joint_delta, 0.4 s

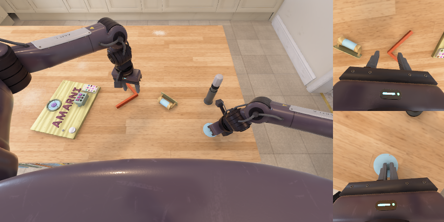R joints 54 66 -93 115 -43 -30 96, 382 -226 16, 23 12 -97, 46 -89 -1, 7. L joints 82 30 -96 75 -78 -5 124, 542 164 111, 0 0 -100, 21 98 0, 52. Torso joints 759. Base. Head 0 62. Camera 119 -1 691, 47 0 -88, 0 -100 0

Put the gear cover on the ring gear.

R507510507518484502512493 L500501500502500500501500 B500500500 E500499
